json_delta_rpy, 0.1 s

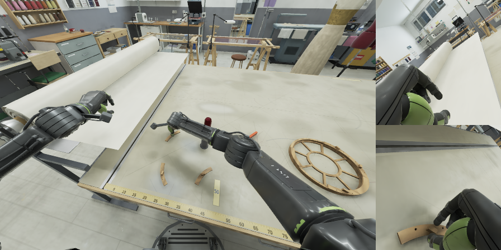R 610 98 784, 0 0 -100, 96 27 0, 6, tips 15 32 124, 15 62 125, 7 43 73, -10 40 65, -21 39 59. L 533 328 1037, 57 3 -82, -82 -4 -57, 10, tips 15 -29 124, 15 -64 125, 7 -44 74, -10 -40 66, -22 -39 59. Base. Head 0 45. Camera 104 3 1363, 70 0 -71, 0 -100 0

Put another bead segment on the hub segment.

{"right": {"position": {"x": -0.8, "y": 0.2, "z": -1.4}, "grip": 0.08}}
